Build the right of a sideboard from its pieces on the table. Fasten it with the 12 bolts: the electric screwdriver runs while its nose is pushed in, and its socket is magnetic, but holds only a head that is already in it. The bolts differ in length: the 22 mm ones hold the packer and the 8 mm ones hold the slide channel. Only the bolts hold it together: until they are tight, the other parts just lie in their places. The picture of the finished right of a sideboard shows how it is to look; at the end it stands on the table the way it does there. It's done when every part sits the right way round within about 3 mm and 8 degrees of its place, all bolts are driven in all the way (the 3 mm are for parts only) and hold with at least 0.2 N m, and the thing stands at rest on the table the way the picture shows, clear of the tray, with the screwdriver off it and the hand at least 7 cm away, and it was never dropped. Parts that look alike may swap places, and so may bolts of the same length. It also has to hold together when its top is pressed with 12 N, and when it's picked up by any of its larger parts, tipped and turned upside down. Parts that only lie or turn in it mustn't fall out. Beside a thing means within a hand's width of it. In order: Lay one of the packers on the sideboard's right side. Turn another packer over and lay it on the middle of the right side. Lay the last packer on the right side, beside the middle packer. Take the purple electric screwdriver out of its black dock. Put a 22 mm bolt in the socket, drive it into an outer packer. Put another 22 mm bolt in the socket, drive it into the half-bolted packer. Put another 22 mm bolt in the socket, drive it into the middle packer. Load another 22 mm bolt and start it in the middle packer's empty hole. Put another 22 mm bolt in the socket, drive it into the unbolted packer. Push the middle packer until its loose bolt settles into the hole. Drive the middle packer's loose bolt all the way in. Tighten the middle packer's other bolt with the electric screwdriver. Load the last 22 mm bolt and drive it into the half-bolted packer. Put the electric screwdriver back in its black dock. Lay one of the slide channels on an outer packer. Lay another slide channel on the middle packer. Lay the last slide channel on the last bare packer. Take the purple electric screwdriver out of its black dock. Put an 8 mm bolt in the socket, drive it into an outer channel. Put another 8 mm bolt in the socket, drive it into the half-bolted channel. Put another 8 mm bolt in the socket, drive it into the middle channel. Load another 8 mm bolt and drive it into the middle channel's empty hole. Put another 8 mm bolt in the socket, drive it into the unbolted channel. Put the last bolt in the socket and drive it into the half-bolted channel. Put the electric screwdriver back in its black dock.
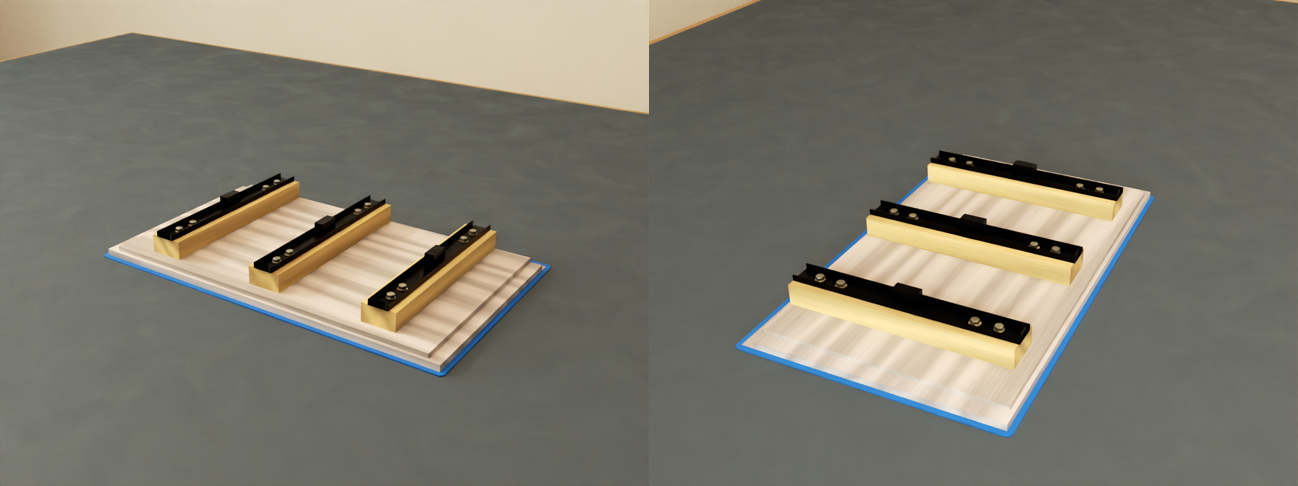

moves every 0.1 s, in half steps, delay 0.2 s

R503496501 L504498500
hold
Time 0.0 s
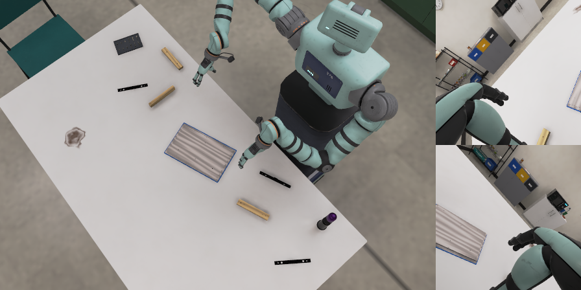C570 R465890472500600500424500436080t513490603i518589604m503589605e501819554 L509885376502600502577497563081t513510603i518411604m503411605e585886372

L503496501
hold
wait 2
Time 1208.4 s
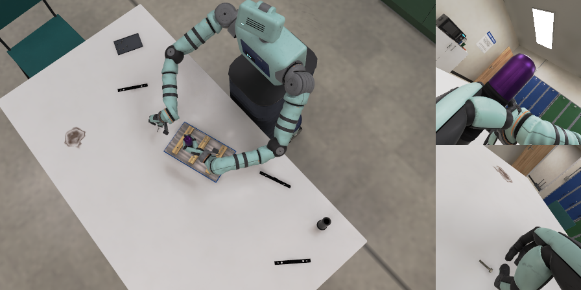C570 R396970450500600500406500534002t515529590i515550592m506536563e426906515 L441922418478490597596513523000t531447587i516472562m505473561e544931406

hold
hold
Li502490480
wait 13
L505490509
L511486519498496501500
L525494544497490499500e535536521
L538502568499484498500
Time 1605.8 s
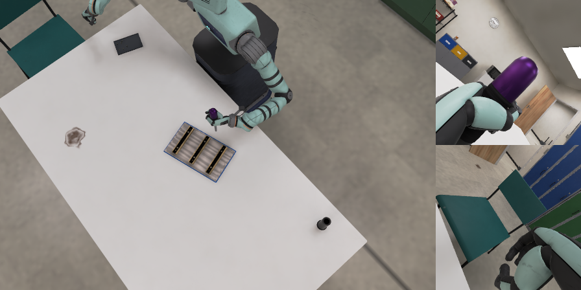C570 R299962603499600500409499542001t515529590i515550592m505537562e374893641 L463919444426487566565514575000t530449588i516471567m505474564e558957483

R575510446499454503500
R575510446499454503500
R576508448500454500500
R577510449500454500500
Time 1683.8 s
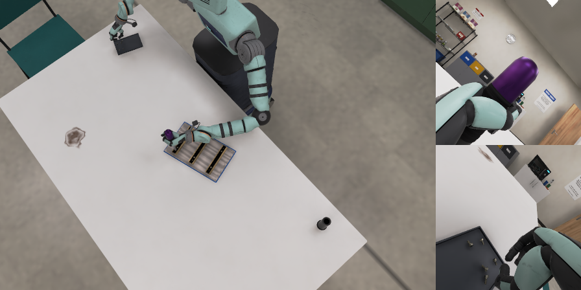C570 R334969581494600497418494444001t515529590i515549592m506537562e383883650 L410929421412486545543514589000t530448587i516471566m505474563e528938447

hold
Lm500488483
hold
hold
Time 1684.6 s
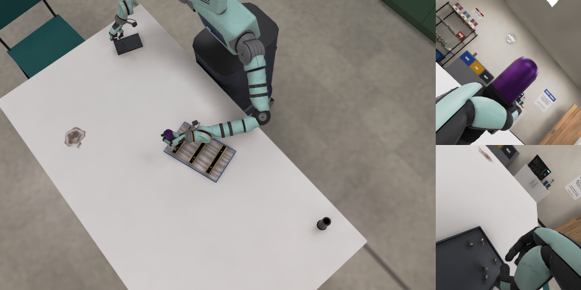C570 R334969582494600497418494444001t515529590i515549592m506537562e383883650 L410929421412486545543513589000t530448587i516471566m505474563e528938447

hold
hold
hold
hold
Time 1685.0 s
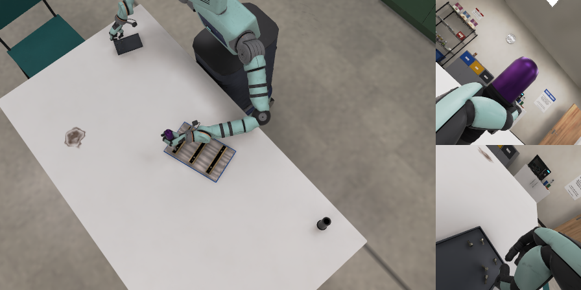C570 R334969581494600497418494444001t515529590i515549592m506537562e383883650 L410929421412486545543513589000t530448587i516471566m505474563e528938447

hold
hold
hold
hold
hold
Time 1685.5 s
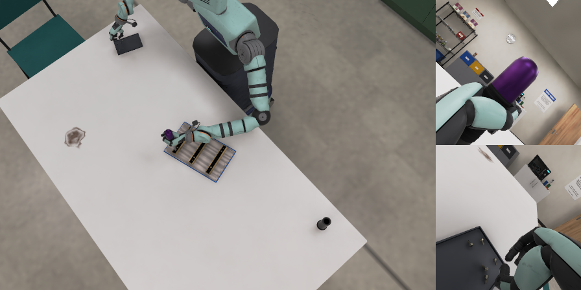C570 R334969582494600497418494444001t515529590i515549592m506537562e383883650 L410929421412486545543513589000t530448587i516471566m505474563e528938447

hold
hold
Lt499489493
hold
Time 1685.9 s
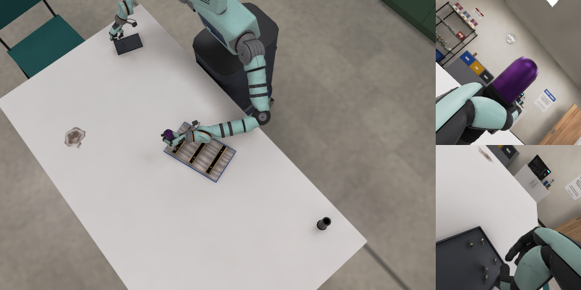C570 R334969582494600497418494444001t515529590i515549592m506537562e383883650 L410929421412486545543513589000t530448587i516471566m505474563e528938447

hold
hold
hold
Lt498489493
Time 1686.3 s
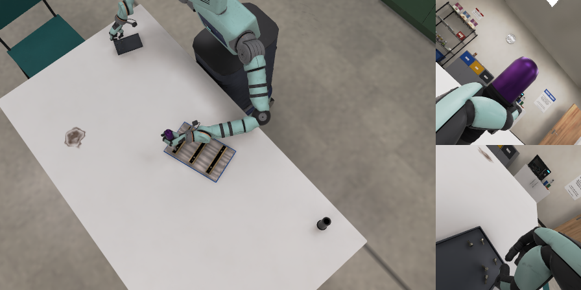C570 R334969581494600497418494444001t515529590i515549592m506537562e383883650 L410929421412486545543514589000t530448587i516471566m505474563e528938447

hold
hold
Lm500488484
Li500492476
hold
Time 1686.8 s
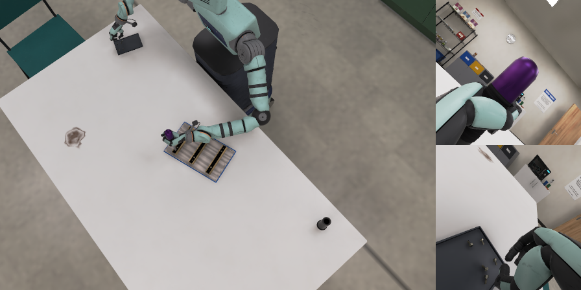C570 R334969582494600497418494444001t515529590i515549592m506537562e383883650 L410929421412486545543514589000t530448587i516471566m504474563e528938447

hold
hold
hold
Lt498489493
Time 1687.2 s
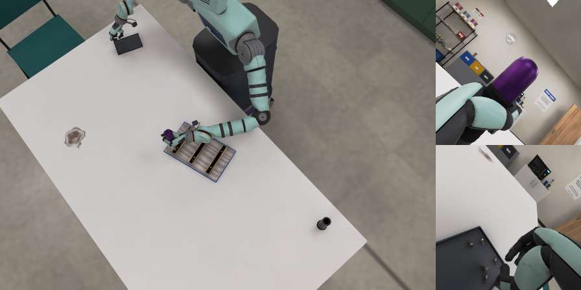C570 R334969582494600497418494444001t515529590i515549592m506537562e383883650 L410929421412486545543513589000t530448587i516471566m504474564e528938447

Li501492476
hold
hold
hold
Lm501489483
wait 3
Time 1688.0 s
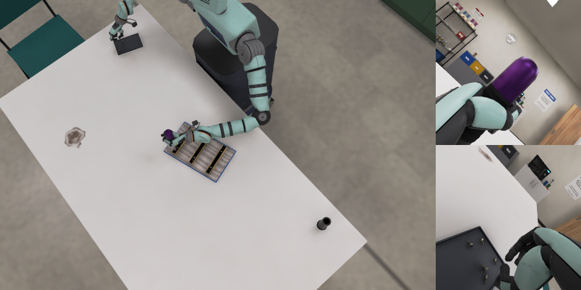C570 R334969581494600497418494444001t515529590i515549592m506537562e383883650 L410929421412486545543513589000t530448587i516471566m505474564e528938447

Lm500489483
hold
hold
hold
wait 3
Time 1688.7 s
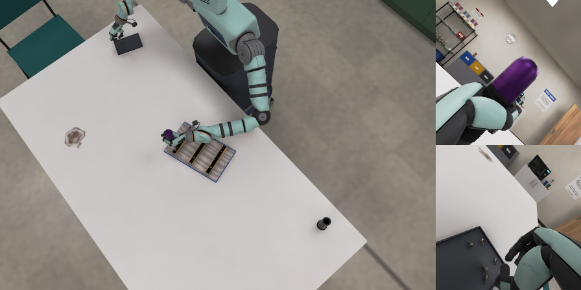C570 R334969582494600497418494444001t515529590i515549592m506537562e383883650 L410929421412486545543513589000t530448587i516471566m505474564e528938447

hold
hold
hold
hold
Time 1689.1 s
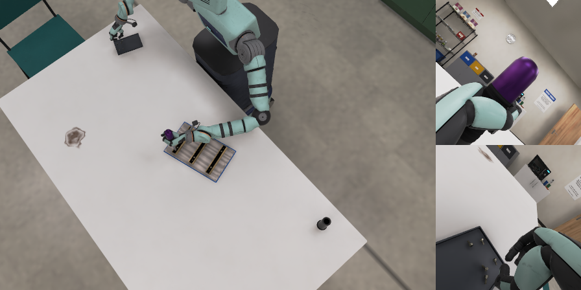C570 R334969582494600497418494444001t515529590i515549592m506537562e383883650 L410929421412486545543513589000t530448587i516471566m505474564e528938447

hold
hold
Lt497489493
hold
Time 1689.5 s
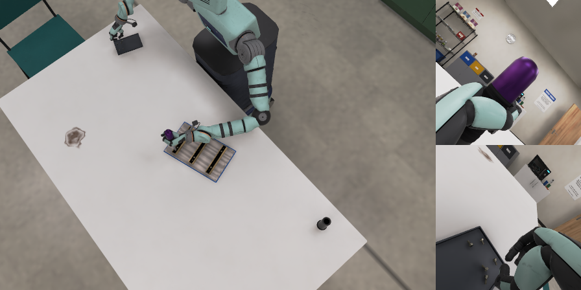C570 R334969581494600497418494444001t515529590i515549592m506537562e383883650 L410929421412486545543513589000t530448587i516471566m505474564e528938447

hold
Lt498489493
hold
hold
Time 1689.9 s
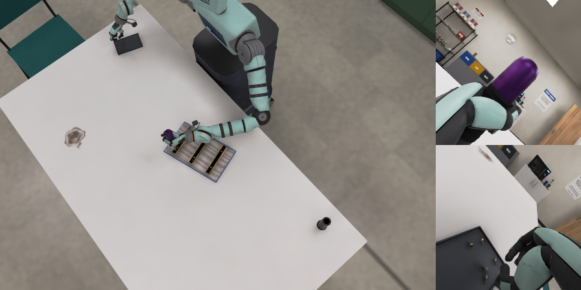C570 R334969582494600497418494444001t515529590i515549592m506537562e383883650 L410929421412486545543513589000t530448587i516471566m505474564e528938447

Lm500489482
hold
hold
hold
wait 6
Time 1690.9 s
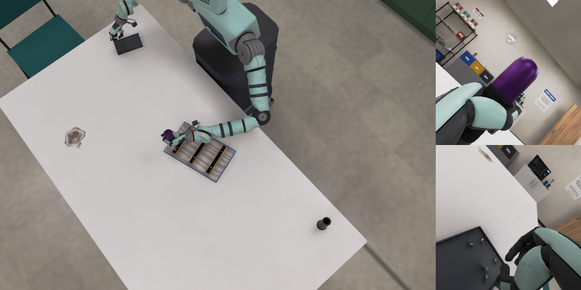C570 R334969582494600497418494444001t515529590i515549592m506537562e383883650 L410929421412486545543513589000t530448587i516471566m504474563e528938447

hold
hold
Lt499489493
hold
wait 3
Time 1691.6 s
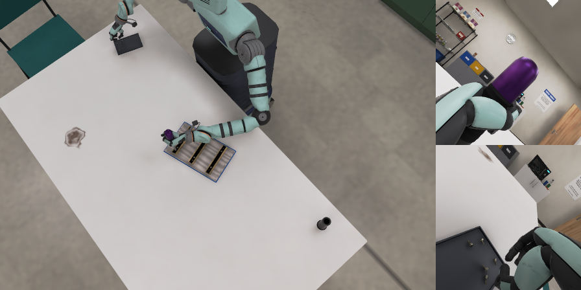C570 R334969582494600497418494444001t515529590i515549592m506537562e383883650 L410929421412486545543513589000t530448587i516471566m504474563e528938447

hold
Lt498489493m501489483
hold
hold
hold
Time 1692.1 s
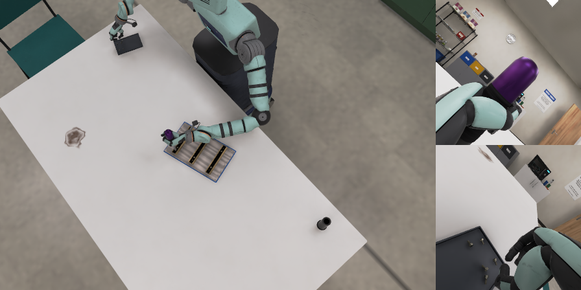C570 R334969582494600497418494444001t515529590i515549592m506537562e383883650 L410929421412486545543513589000t530448587i516471566m505474563e528938447

L502496503
L504500502m500489483
L504502502
L502500503
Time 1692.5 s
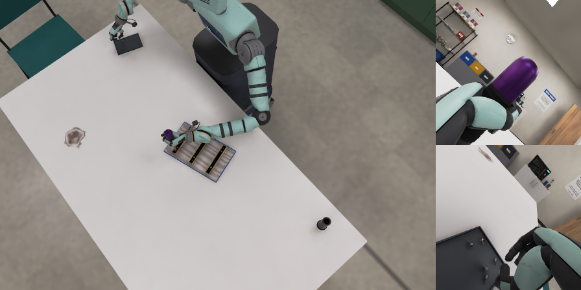C570 R334969581494600497418494444001t515529590i515549592m506537562e383883650 L410929421412486545543514589000t530448587i516471566m505474563e528938447

L502500503
L503496501
hold
hold
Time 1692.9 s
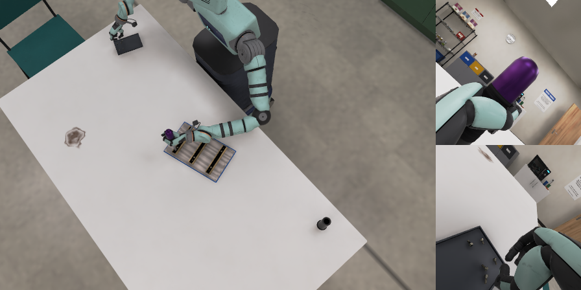C570 R334969582494600497418494444001t515529590i515549592m506537562e383883650 L411929421412487545543514589000t530448587i516471566m505474563e528937447

hold
hold
hold
hold
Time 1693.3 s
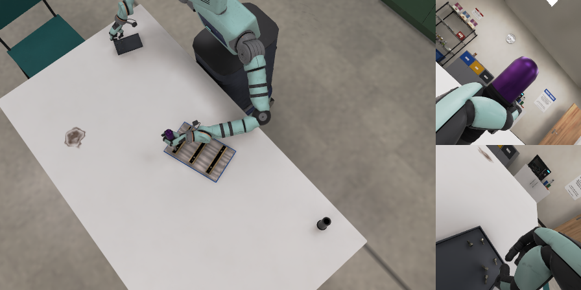C570 R334969582494600497418494444001t515529590i515549592m506537562e383883650 L411929421412486545543514589000t530448587i516471566m505474563e528938447

hold
Li501492476
hold
Lt497489493
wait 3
Lt498489493
hold
